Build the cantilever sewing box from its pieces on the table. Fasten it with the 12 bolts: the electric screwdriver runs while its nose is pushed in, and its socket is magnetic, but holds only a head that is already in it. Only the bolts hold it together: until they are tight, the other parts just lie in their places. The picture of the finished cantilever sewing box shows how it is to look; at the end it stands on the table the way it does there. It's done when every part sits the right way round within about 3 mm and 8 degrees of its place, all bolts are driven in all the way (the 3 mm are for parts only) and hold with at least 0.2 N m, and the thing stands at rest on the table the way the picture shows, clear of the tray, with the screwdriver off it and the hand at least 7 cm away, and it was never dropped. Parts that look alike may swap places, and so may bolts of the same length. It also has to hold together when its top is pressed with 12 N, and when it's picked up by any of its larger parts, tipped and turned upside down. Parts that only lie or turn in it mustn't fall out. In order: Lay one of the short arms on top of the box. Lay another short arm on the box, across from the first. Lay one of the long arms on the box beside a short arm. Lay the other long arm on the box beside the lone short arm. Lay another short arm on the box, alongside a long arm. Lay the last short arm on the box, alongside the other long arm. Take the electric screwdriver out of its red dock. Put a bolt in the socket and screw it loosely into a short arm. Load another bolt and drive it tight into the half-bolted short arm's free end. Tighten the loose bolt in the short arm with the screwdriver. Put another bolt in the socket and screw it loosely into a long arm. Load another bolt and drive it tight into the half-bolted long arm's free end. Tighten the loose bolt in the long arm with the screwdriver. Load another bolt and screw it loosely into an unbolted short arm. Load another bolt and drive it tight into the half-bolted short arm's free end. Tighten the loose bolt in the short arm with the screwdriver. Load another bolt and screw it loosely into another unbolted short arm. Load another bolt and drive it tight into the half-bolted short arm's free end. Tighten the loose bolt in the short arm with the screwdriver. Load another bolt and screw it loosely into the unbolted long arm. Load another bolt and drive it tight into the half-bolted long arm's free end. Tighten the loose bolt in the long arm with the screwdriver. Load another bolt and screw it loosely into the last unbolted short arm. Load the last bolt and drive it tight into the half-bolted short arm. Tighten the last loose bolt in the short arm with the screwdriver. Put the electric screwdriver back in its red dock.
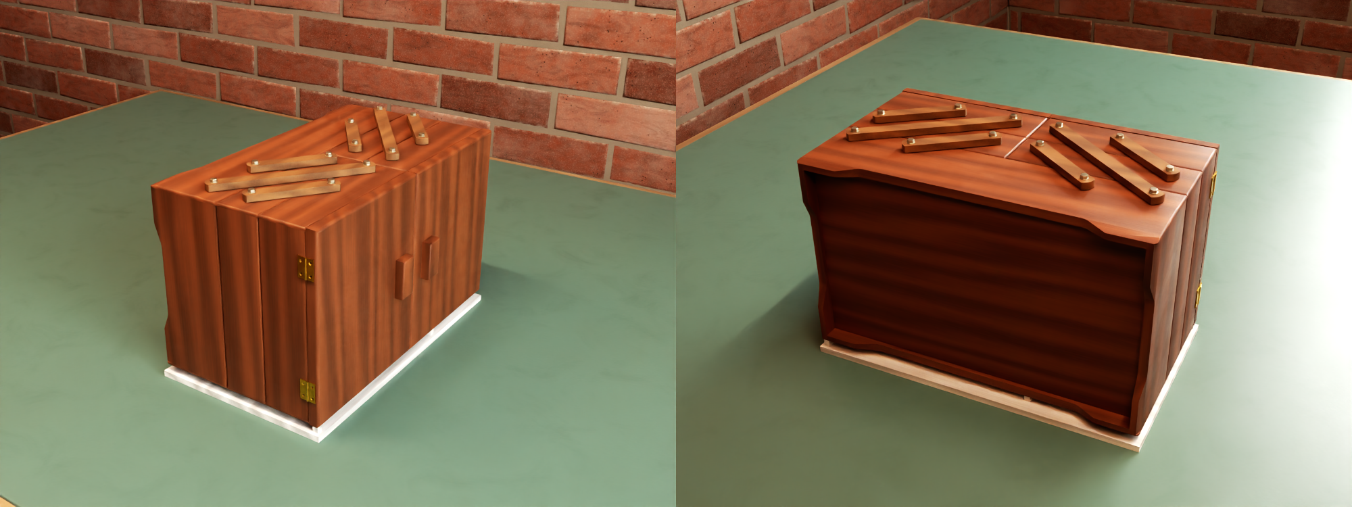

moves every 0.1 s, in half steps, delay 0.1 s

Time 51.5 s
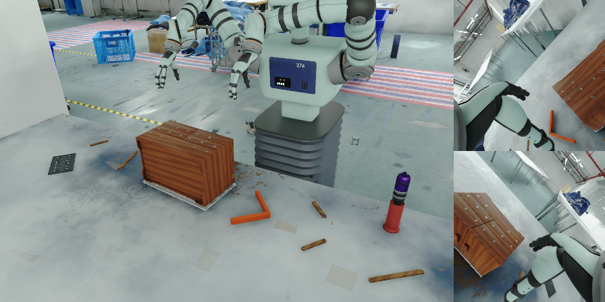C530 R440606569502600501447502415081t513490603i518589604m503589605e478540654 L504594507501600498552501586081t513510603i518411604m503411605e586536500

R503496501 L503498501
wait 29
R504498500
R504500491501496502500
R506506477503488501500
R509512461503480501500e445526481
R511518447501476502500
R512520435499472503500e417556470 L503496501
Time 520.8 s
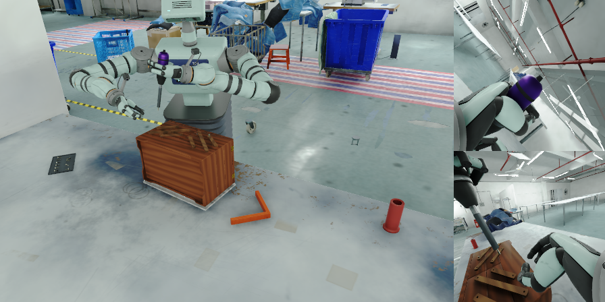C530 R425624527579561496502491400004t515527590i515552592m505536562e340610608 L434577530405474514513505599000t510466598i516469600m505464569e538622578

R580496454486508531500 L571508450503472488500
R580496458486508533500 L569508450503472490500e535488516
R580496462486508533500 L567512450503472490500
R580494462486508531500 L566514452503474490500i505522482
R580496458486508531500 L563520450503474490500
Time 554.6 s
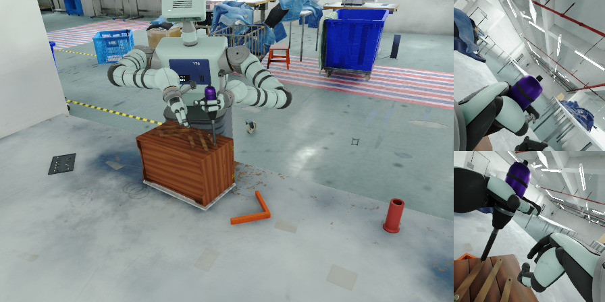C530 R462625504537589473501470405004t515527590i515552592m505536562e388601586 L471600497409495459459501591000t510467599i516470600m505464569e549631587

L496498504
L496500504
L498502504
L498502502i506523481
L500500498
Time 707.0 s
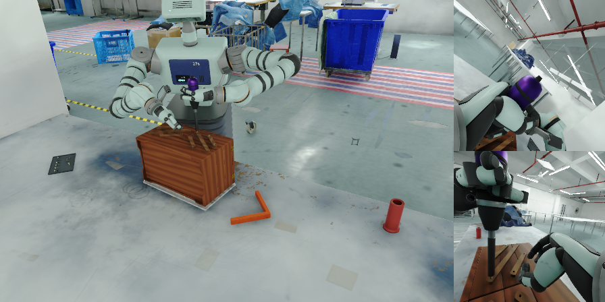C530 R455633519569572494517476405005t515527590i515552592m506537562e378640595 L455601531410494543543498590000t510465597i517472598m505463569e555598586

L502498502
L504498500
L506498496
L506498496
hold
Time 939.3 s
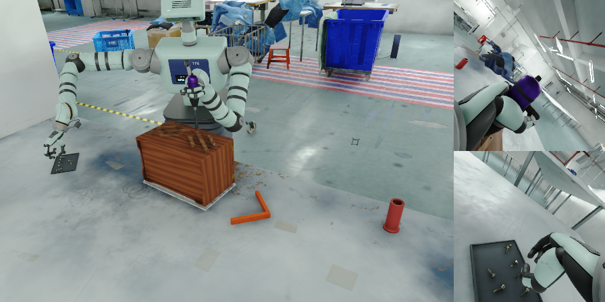C530 R313682563510598484428496430006t514527590i515553592m506537562e318606653 L460598517441495419419499559000t511464596i517473598m505463569e499661596

R508496508494536494500
R506498508494536494500
R506500508496536496500
R506502508496536496500e503516480
R508502508496536496500
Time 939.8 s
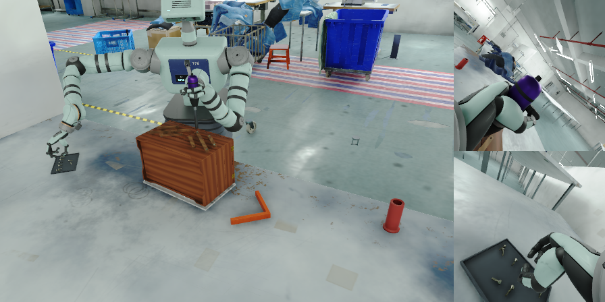C530 R315683565508597476409497460006t514527590i515553592m506537562e318609651 L460598517441495419419499559000t511464596i517473597m505463569e499662596

R506502508498536496500
R504500506496536494500
R504502506496536494500
R506504506498532496500
R506504504498524498500
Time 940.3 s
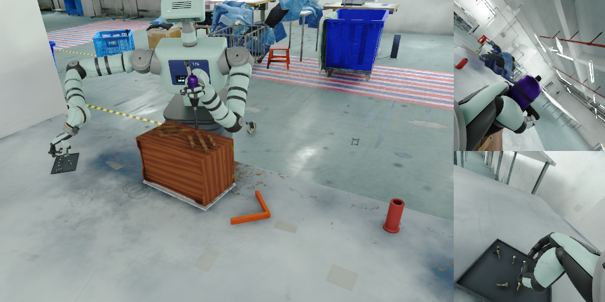C530 R316685566503596471400501493006t514527590i515553592m506537562e319614646 L460598517441495419419499559000t511464596i517473597m505463569e499662596

R502504502498516500500
R500502504
R500498504500502500500
hold
hold
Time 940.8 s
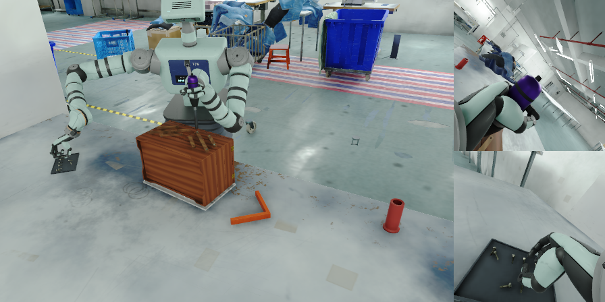C530 R316686566501595469400502503006t514527590i515553592m506537562e320615645 L460598517441495419419499559000t511464596i517473597m505463569e499662596

hold
Li504518486
hold
R502496502
Li504519485
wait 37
Li504518486
hold
hold
hold
Li504519485
hold
hold
hold
hold
hold
hold
hold
hold
hold
hold
hold
hold
hold
hold
hold
hold
hold
hold
hold
hold
hold
hold
hold
R502500498
R501504488
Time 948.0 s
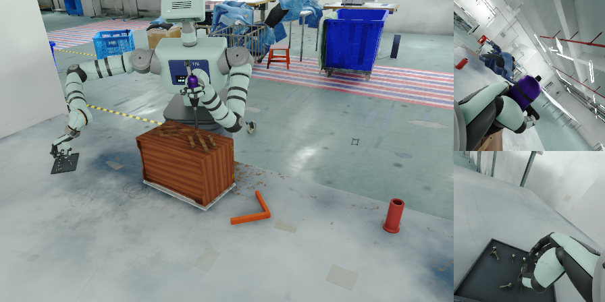C530 R316686566501595470400502503006t514527590i515553592m506537562e320616645 L460598517441495419419499559000t511464596i517473597m505463569e499662596

R501510482
R501516484
R503516488498498500500
R504510492
R506502492500494500500
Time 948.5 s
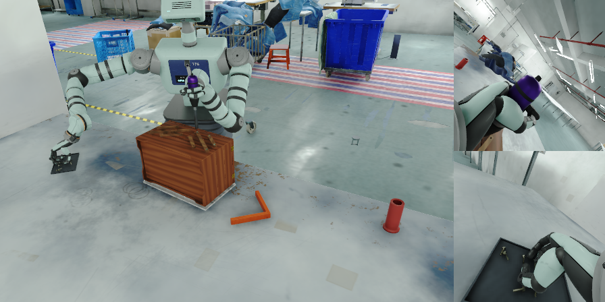C530 R316691561501595469400502502006t514527590i515553592m506537562e321621641 L460598517441495419419499559000t511464596i517473597m505463569e499662596

R507496488500486500500
R509496485498482500500
R511496489498482500500
R514496491500484500500
R514496493500484500500
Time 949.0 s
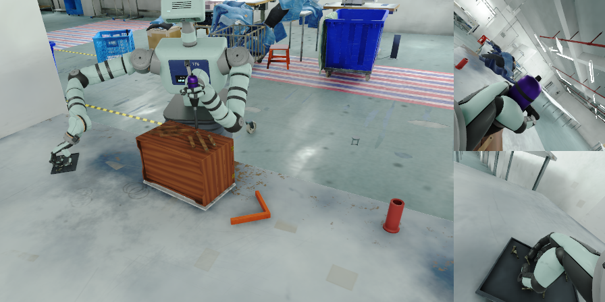C530 R318691558506595470401502487006t514527590i515553592m506537562e321621641 L460598517441495419419499559000t511464596i517473597m505463569e499662596

R516496495500482500500
R518498497500482500500
R518498501498484500500 Li504518486
R514498503498488500500t500499500
R512496503500490500500
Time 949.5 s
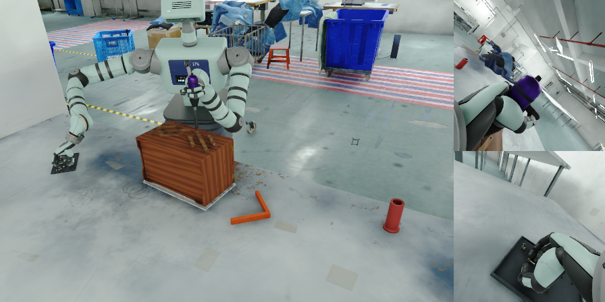C530 R322691557510595470404502473006t514527590i515553592m506537562e321620643 L460598517441495419419499559000t511463596i517473598m505463569e499662596

R510496503500492500500
R506492504500494500500i499500500 Li504519485
R504484504
R498480506500492500500t500502500i500498499
R495480510498482500500t501507498i501493497m500500498
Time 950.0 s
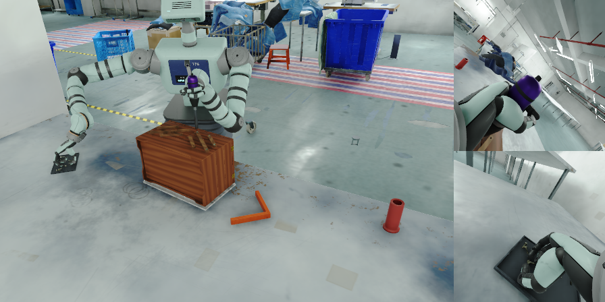C530 R323689558512595472406502466006t514526590i515553592m506537562e320618644 L460598517441495419419499559000t511463596i517473598m505463569e499662596

R489484515496472498500t501511495i502489495m500500497
R487488517496466498500t501511495i502489495
R487488515498466498500t499496502i499504502m500500502
R489490513498472498500t499493503m500500502
R493494510498482498500
